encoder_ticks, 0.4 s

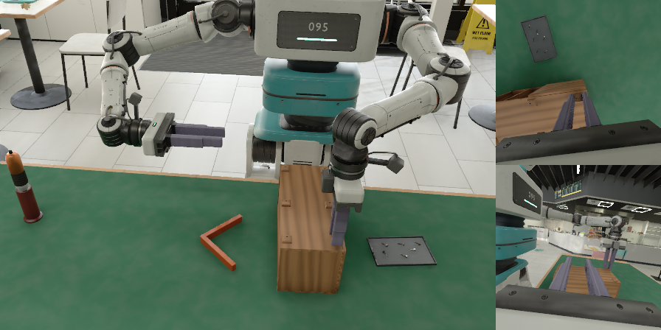R joints 27 74 -47 93 -11 76 -108, 386 -220 267, 0 100 0, 100 0 0, 34. L joints 86 8 -88 56 -94 89 141, 575 57 160, 0 0 -100, 100 5 0, 20. Torso joints 384. Base. Camera 1275 -68 813, -82 -8 -57, -10 99 1
2355,2888,1512,3105,1918,2907,816,34,3025,2140,1046,2686,975,3059,3647,20,384,0,0,2048

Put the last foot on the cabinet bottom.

2355,2888,1511,3105,1917,2908,818,34,3020,2140,1043,2684,973,3054,3644,0,384,0,0,2048
